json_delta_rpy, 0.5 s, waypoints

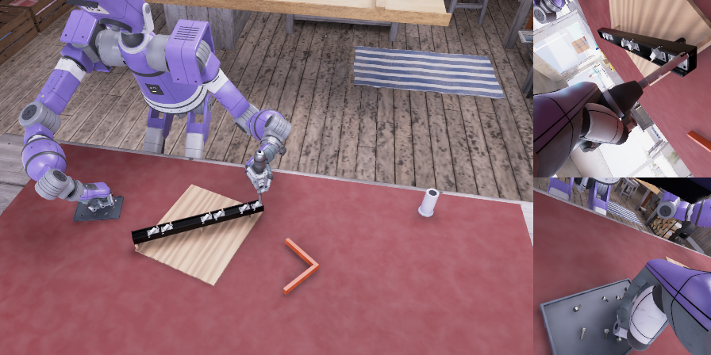R 496 -26 9, -2 0 -100, -80 60 2, 0, tips 18 39 107, 19 52 108, 7 44 73, -10 40 65. L 458 519 169, 84 50 -19, -48 86 17, 0, tips 37 -65 102, 20 -35 72, 5 -34 71, -9 -30 67. Base. Camera 1317 710 1082, -70 -15 -70, -21 98 -1

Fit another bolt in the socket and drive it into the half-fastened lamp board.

{"right": {"position": {"x": 7.0, "y": 5.6, "z": 30.0}, "rotation": {"roll": 0.3, "pitch": 0.0, "yaw": -0.1}, "thumb": {"thumb_x": 0.1, "thumb_y": 3.5, "thumb_z": -2.3}, "index": {"index_x": 0.9, "index_y": -4.4, "index_z": -2.7}, "middle": {"middle_x": 0.1, "middle_y": 0.1, "middle_z": -5.7}, "ring": {"ring_x": 0.0, "ring_y": 0.0, "ring_z": -5.5}}, "left": {"position": {"x": -0.3, "y": 0.0, "z": -2.6}, "rotation": {"roll": 0.1, "pitch": -0.5, "yaw": 0.0}, "thumb": {"thumb_x": -2.0, "thumb_y": -8.8, "thumb_z": -5.0}, "index": {"index_x": 2.8, "index_y": -8.0, "index_z": -17.0}, "middle": {"middle_x": 0.1, "middle_y": -8.0, "middle_z": -15.0}, "ring": {"ring_x": -2.0, "ring_y": -12.0, "ring_z": -17.0}}, "base": {"forward": 0.0, "left": -0.1, "turn_left": 0.0}}
